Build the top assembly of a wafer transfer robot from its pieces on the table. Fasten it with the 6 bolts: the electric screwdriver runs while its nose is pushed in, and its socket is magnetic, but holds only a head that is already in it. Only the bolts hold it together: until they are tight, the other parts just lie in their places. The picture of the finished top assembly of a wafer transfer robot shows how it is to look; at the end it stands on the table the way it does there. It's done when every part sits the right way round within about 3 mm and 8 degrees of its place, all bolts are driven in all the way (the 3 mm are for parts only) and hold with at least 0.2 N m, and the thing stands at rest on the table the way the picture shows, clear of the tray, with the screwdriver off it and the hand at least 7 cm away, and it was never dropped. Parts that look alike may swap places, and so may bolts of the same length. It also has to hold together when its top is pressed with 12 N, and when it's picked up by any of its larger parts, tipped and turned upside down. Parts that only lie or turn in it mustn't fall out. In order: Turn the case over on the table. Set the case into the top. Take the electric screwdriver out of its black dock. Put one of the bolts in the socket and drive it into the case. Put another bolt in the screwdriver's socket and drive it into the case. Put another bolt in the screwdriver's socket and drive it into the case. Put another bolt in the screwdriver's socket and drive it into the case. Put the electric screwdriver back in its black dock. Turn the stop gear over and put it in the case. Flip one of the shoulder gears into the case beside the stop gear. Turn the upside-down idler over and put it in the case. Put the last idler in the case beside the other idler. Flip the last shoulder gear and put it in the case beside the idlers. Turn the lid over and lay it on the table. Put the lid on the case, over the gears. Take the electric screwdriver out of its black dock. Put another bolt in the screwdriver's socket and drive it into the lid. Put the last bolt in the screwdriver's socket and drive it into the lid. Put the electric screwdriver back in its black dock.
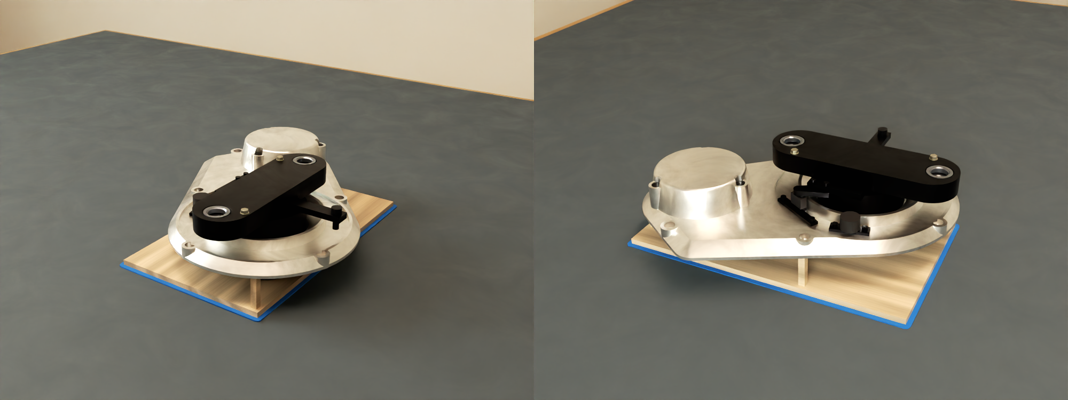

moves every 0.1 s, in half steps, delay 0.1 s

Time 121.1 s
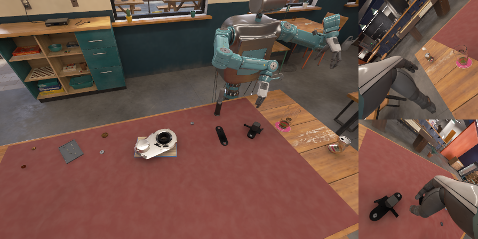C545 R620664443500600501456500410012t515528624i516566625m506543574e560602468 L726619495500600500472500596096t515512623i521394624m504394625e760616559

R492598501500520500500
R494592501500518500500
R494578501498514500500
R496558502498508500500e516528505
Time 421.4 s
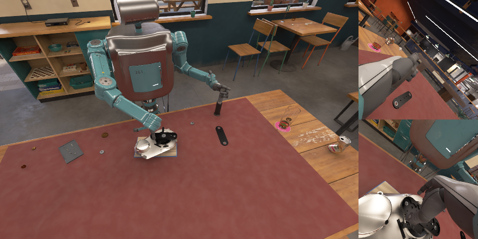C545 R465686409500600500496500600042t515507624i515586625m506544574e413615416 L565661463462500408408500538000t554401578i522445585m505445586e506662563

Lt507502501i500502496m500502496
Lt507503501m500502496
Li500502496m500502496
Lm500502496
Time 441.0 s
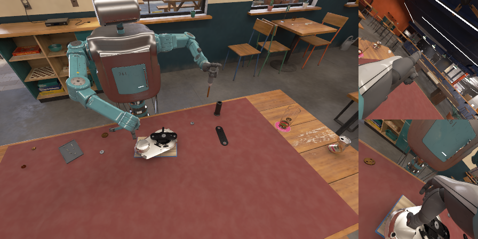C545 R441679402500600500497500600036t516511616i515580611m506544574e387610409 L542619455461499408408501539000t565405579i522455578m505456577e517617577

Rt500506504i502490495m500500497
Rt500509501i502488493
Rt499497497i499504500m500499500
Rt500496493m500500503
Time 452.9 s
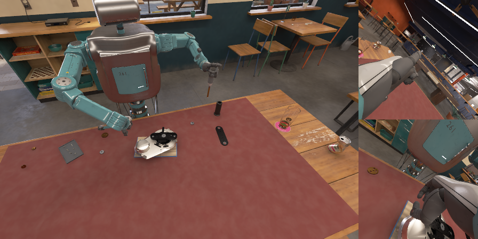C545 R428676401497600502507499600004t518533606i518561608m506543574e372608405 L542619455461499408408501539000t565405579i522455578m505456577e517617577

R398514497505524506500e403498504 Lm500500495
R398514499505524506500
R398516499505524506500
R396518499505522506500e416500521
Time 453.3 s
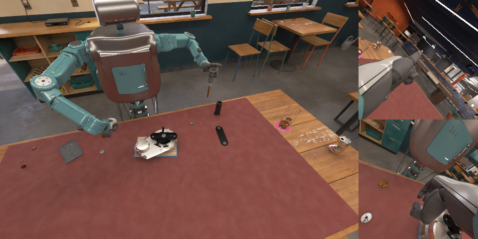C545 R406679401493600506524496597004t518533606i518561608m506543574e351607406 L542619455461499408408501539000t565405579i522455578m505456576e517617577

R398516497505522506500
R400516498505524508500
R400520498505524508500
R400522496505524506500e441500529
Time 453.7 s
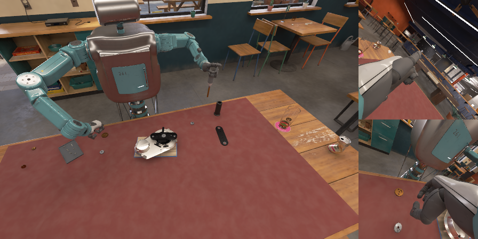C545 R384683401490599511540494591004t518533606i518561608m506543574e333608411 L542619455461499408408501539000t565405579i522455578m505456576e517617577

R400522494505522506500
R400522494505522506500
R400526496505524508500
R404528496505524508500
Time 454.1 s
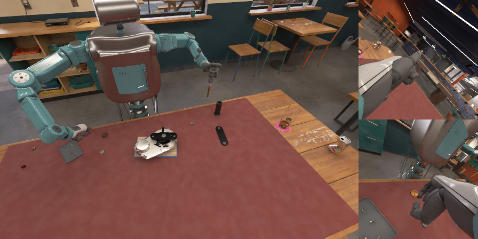C545 R363687400488598517556493583004t518533606i518561608m506543574e322608418 L542619455461499408408501539000t565405579i522455578m505456576e517617577

R414530497503520506500e476506518
R426530498503516506500
R446528499502512504500
R464524499500508502500 L500498500
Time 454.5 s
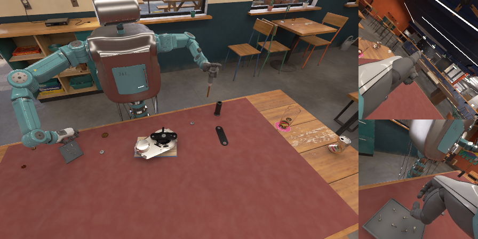C545 R345693399486597522568493573004t518533606i518561608m506543574e316611422 L542620455461500408408501539000t565405579i522455578m505456576e517617577

R484514499500504502500
R496504500
hold
hold
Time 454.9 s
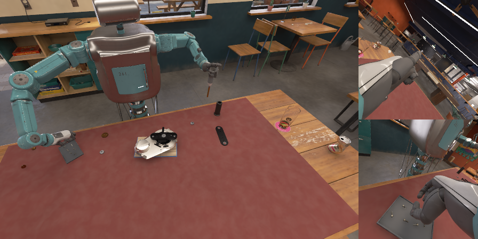C545 R340697399486596523571493570004t518533606i518561608m506543574e316612422 L542619455461500408408501539000t565405579i522455578m505456576e518617577

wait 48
R500502500
R496514504
R491530507
R487548509
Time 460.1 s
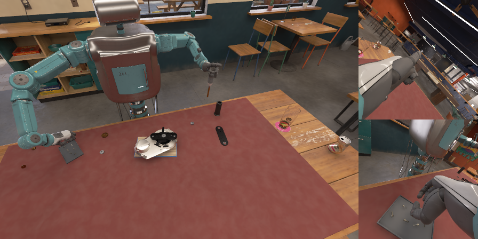C545 R340698400486596523571494570004t518533606i518561608m506543574e316613422 L542619455461499408408501539000t565405579i522455578m505456576e518617577

R485558511
R487554509
R494542503
R498526500
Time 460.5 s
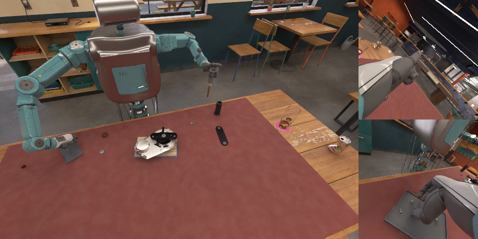C545 R337708402486596523571493570004t518533606i518561608m506543574e319619422 L542619455461500408408501539000t565405579i522455578m505456576e518617577

hold
R500502502
hold
Rt499499500
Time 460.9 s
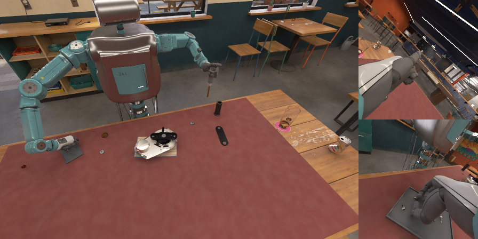C545 R337712402486596523571494570004t518533606i518561608m506543574e321621422 L542619455461500408408501539000t565405579i522455578m505456576e518617577

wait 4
Rt500499501
R500502500
hold
R500504500
hold
hold
Rt499501501i500498500
Rt500501500i501497499m500500499
Rt500504499i501496498m500500497
Rt500505498i501495497
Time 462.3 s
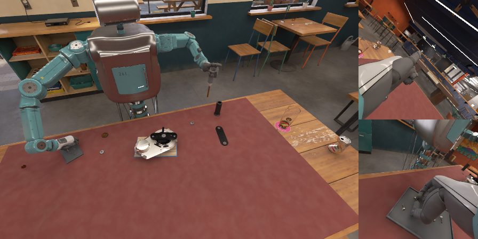C545 R337712402486596523571494570003t518533606i518560608m506543574e320621422 L542619455461499408408501539000t565405579i522455578m505456576e518617577

Rt500505498i500496498m500500497
R500502500i500497499m500500497
Rt500502500i500498500m500500497
R500502500t500502500i500498500m500500497
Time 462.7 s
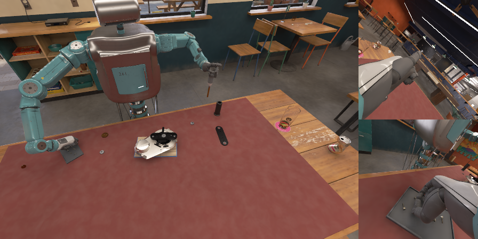C545 R337712402486596523571494570000t518539604i519555605m506543570e321622422 L542619455461499408408501539000t565405579i522455578m505456576e518617577

R500504500t500500501i500499501m500500497
Rt500502500i500498500m500500497
Rm500500497
Rt500501501i500499500m500500497
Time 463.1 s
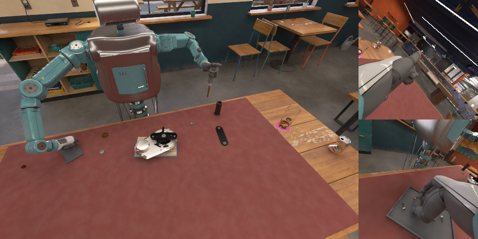C545 R337712402486596523571494570000t518540604i519554606m506543566e321622422 L542619455461499408408501539000t565405579i522455578m505456576e518617577

Rt500500501m500501499
Rt500502500i500498499
Rt500503500i501497499
Rm500501499
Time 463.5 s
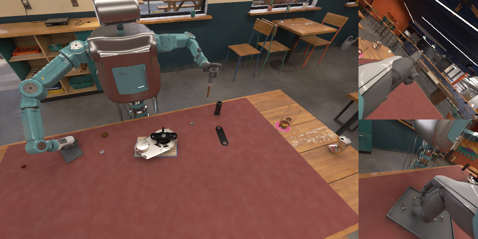C545 R337712402486596523571494570000t518540604i519553606m506544564e321622422 L542619455461499408408501539000t565405579i522455578m505456576e518617577

hold
Rt500503499i500496498
Rm500500499
hold
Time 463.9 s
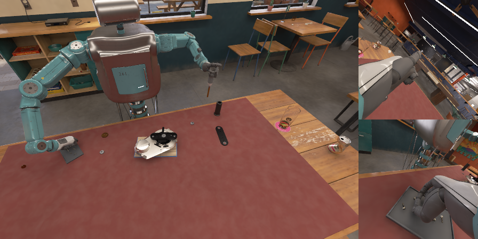C545 R337712402486596523571494570000t519540604i519553607m506545563e321622422 L542619455461499408408501539000t565405579i522455578m505456576e518617577

Rt500504499
Re485578553
hold
hold
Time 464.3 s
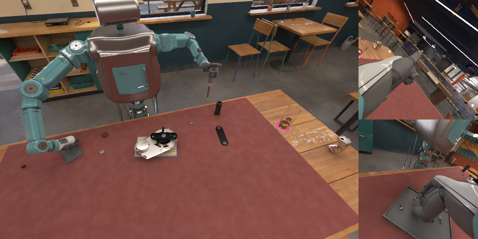C545 R339712402487596523569492572000t518540605i519553607m507545563e321624423 L542619455461499408408501539000t565405579i522455578m505456576e518617577

Rt499502499i500499499m500500501
Rm500499503
hold
R496500500i501497499
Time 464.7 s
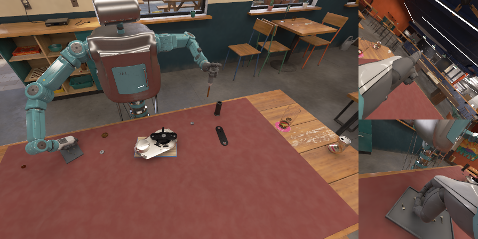C545 R337712402486596523571493570000t518541605i519554607m507544564e319631428 L542619455461499408408501539000t565405579i522455578m505456576e518617577

R496494500t500502499i501496499m500501500
R498486500t501503499i501495498m500501499
R500480500m500501498
R498474502t501505498
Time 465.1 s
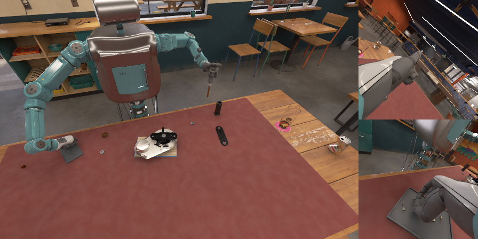C545 R337710402486596523571494570000t518540605i519553607m507545565e318631429 L542619455461499408408501539000t565405579i522455578m505456576e518617577

R498474500
R498484500m500500499
hold
hold
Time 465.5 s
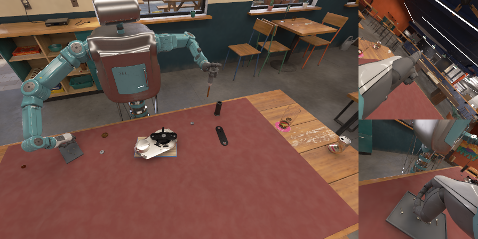C545 R336706402486596523571494570000t518541605i519553607m507545563e315628430 L542619455461499408408501539000t565405579i522455578m505456576e518617577

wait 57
Rt502505497
hold
Ri500496498
hold
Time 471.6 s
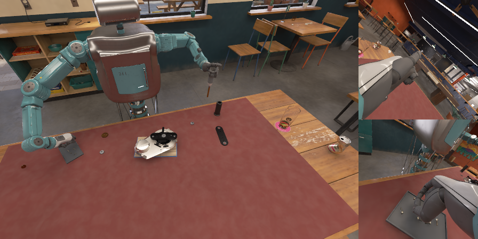C545 R336706402486596523571494570000t519541605i519553607m507545563e315628430 L542619455461499408408501539000t565405579i522455578m505456576e518617577

hold
hold
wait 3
Rt500505497
hold
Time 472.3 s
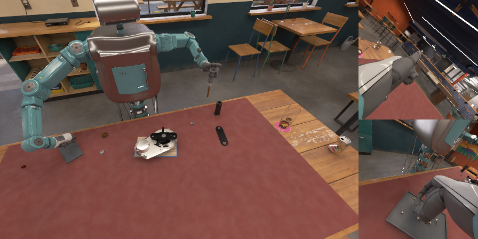C545 R336706402486596523571494570000t519540605i519553607m507545563e315628430 L542619455461499408408501539000t565405579i522455578m505456576e518617577

hold
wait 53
Rt499505497
hold
hold
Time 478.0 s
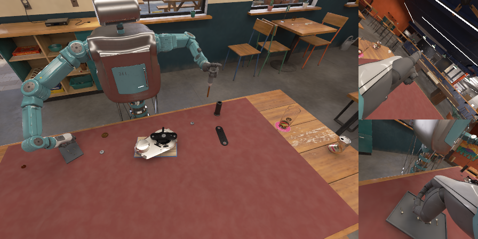C545 R336706402486596523571494570000t519541605i519553607m507545563e315628430 L542619455461499408408501539000t565405579i522455578m505456576e518617577

Ri501496498
hold
hold
Rt501506497
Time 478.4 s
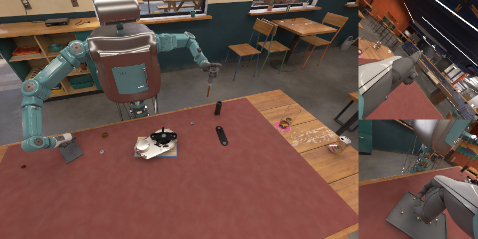C545 R336706402486596523571494570000t517541605i519553608m507545563e315628430 L542619455461499408408501539000t565405579i522455578m505456576e518617577

hold
hold
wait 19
Rt502505497
hold
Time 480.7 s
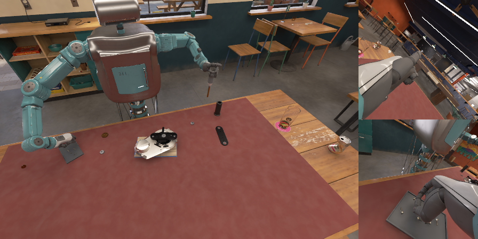C545 R336706402486596523571494570000t517541605i519553608m507545563e315628430 L542619455461499408408501539000t565405579i522455578m505456576e518617577

hold
hold
hold
hold
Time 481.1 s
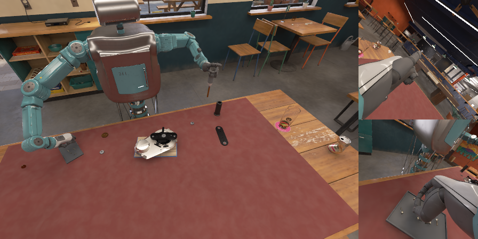C545 R336706402486596523571494570000t518541605i519553608m507545563e315628430 L542619455461499408408501539000t565405579i522455578m505456576e518617577

hold
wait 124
Rt502506497
hold
hold
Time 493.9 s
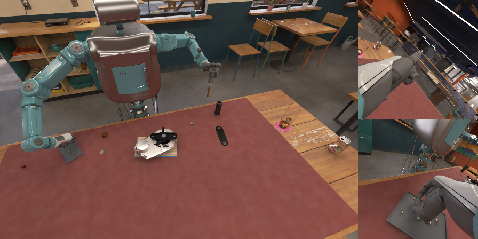C545 R336706402486596523571494570000t518541605i519553608m507545563e315628430 L542619455461499408408501539000t565405579i522455578m505456576e518617577

hold
hold
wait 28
Rt500505496
hold
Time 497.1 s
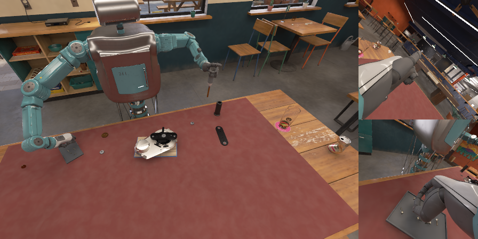C545 R336706402486596523571494570000t519541606i519553608m507545563e315628430 L542619455461499408408501539000t565405579i522455578m505456576e518617577

hold
hold
hold
hold
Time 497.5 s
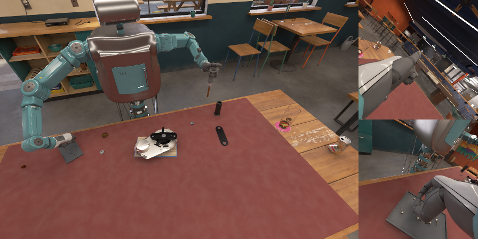C545 R336706402486596523571494570000t519541605i519553608m507545563e315628430 L542619455461499408408501539000t565405579i522455578m505456576e518617577

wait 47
Rt501505497
hold
hold
hold
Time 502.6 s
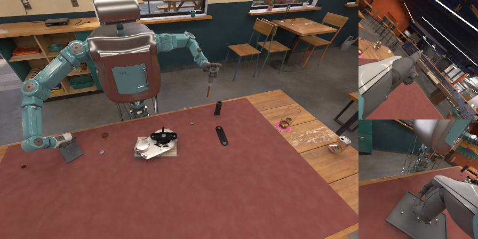C545 R336706402486596523571494570000t519541605i519553608m507545563e315628430 L542619455461499408408501539000t565405579i522455578m505456576e518617577

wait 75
Rt500505497
hold
hold
hold
hold
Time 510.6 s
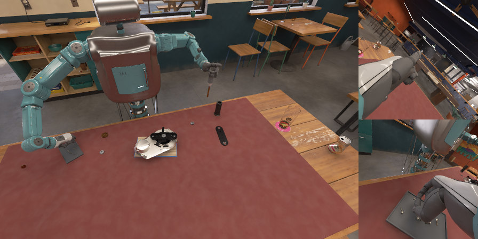C545 R336706402486596523571494570000t518541605i519553608m507545563e315628430 L542619455461499408408501539000t565405579i522455578m505456576e518617577

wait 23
Rt501505497
hold
hold
hold
hold
hold
hold
hold
hold
hold
hold
hold
hold
Ri501495497
hold
hold
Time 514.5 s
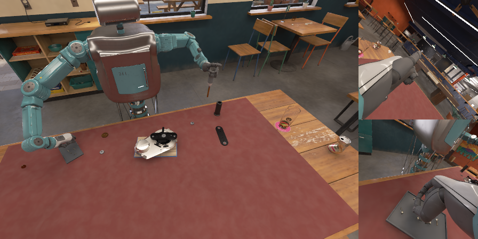C545 R336706402486596523571494570000t518541605i520553608m507545563e315628430 L542619455461499408408501539000t565405579i522455578m505456576e518617577

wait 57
Rt501505497
hold
hold
hold
hold
hold
hold
hold
hold
hold
hold
hold
hold
hold
hold
hold
hold
hold
hold
hold
hold
hold
hold
hold
hold
hold
hold
hold
hold
hold
Rt502505497
hold
hold
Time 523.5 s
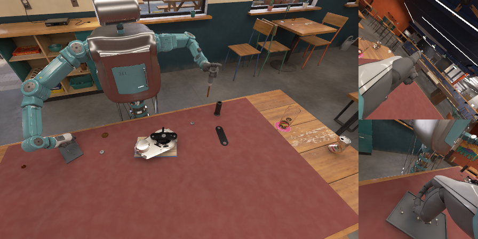C545 R336706402486596523571494570000t519541605i520553608m507545563e315628430 L542619455461499408408501539000t565405579i522455578m505456576e518617577

Rt501505498
hold
hold
hold
